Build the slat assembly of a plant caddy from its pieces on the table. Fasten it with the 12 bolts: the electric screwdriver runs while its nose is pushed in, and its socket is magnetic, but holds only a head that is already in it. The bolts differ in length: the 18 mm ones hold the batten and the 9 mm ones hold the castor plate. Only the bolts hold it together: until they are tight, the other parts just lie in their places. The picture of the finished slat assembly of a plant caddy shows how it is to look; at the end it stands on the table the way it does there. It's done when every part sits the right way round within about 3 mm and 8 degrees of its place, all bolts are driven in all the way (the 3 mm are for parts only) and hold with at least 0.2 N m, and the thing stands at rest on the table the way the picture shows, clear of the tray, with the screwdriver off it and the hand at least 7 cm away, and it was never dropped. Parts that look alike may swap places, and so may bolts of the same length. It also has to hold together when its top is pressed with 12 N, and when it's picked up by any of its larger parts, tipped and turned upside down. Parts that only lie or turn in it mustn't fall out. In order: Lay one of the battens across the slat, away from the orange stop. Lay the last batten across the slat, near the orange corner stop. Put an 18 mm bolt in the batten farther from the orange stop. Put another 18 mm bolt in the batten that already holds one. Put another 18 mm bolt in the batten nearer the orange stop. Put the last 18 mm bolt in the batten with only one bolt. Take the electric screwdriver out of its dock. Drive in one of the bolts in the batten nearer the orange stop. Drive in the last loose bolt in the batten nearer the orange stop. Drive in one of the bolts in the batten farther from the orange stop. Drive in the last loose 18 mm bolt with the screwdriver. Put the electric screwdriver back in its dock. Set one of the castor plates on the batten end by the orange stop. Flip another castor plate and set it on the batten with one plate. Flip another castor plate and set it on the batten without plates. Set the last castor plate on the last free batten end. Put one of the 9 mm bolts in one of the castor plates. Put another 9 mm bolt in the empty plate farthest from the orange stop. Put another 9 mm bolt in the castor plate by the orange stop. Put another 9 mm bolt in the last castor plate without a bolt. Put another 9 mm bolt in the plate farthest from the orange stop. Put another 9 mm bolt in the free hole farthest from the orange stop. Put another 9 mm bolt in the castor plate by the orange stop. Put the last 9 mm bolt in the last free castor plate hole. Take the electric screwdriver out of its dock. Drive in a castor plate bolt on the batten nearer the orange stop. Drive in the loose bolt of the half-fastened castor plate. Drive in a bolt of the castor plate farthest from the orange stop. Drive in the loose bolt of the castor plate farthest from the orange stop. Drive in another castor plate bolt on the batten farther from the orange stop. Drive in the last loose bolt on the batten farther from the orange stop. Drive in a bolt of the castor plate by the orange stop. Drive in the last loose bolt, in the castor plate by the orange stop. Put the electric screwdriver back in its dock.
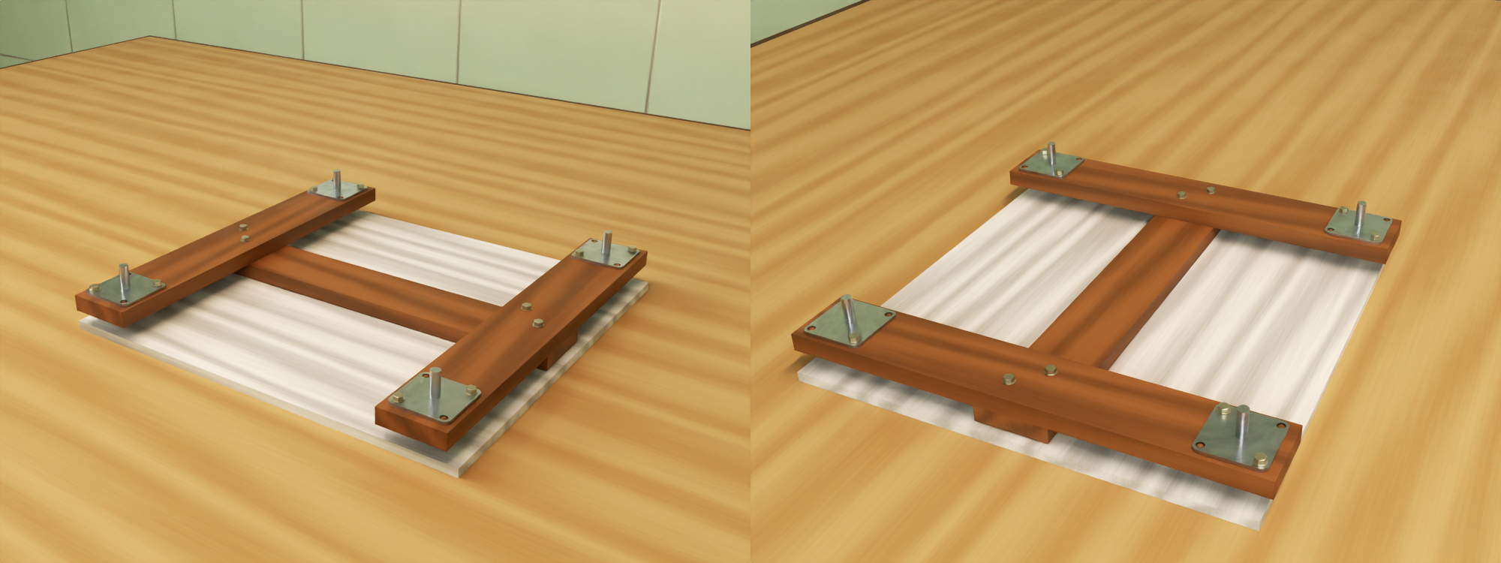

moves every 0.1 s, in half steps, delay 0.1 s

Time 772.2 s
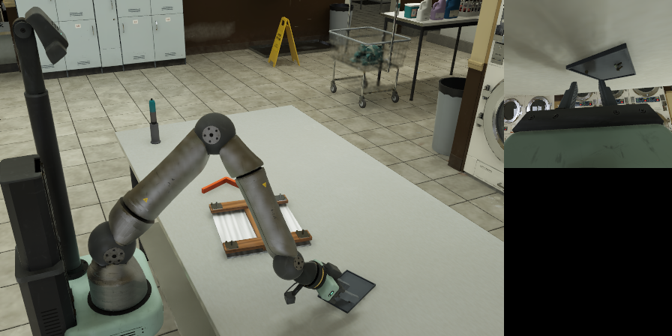C527 R568720498576560525469500595040e481612515

hold
hold
hold
hold
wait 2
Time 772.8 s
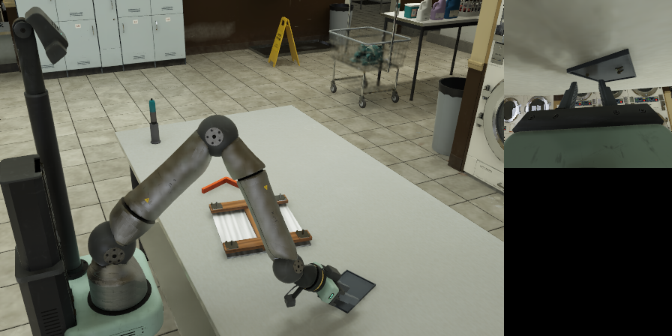C527 R568721498576560525469500595040e481613515

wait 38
R500500500500500500471
hold
hold
hold
R501502502
R502506504503496501500
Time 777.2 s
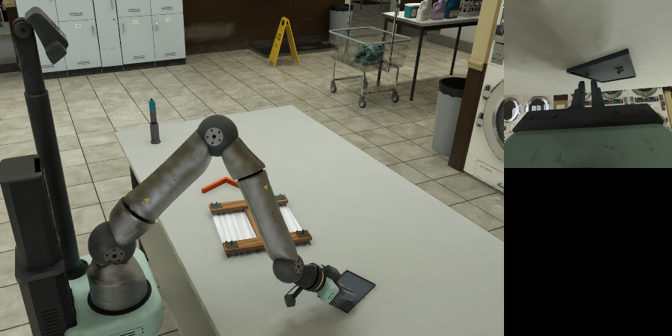C527 R568721498576560525469500595011e481613515

R502510504
R502510499
R502510499
R502508499
